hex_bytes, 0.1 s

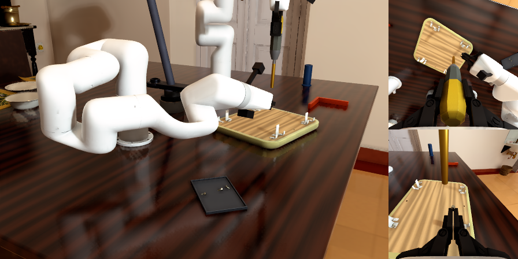R 221 324 1078, 64 36 68, 74 -6 -67, 2. L 247 100 1133, 0 100 0, -28 0 -96, 31. Camera 454, 0 35 93, 100 0 0

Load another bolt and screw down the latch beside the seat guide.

8347D986980585184DFFF7FF801800800800801FFF
